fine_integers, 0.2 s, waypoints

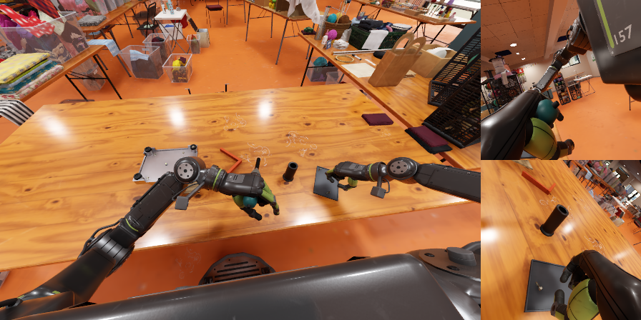R 362 -431 44, 0 0 -100, 82 57 0, 5, tips 17 33 107, 18 61 108, 6 44 74, -10 40 66, -21 39 59. L 230 -97 208, -47 -52 -71, 7 78 -62, 21, tips 15 -22 125, 15 -71 125, 6 -44 74, -10 -37 71, -21 -33 68. Base. Head -8 52. Camera 96 -13 611, 61 -8 -79, -14 -99 0
36181,-43089,4448,-14570,-27793,-42,466,1726,3293,10661,1799,6137,10788,629,4381,7379,-965,3996,6611,-2143,3946,5929,22998,-9699,20831,-3101,-25390,8544,2092,1494,-2157,12486,1488,-7144,12521,570,-4353,7446,-958,-3675,7113,-2141,-3340,6827,0,0,0,-1359,9037

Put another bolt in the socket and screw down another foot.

35295,-42053,2676,-14406,-27807,8,517,1710,3323,10601,1811,6112,10849,624,4394,7402,-947,4039,6599,-2132,3946,5937,23073,-9649,20846,-3041,-25468,8504,2056,1532,-2214,12441,1466,-7137,12519,614,-4371,7327,-1014,-4260,6011,-2142,-3935,5322,10,-35,-6,-1428,9019
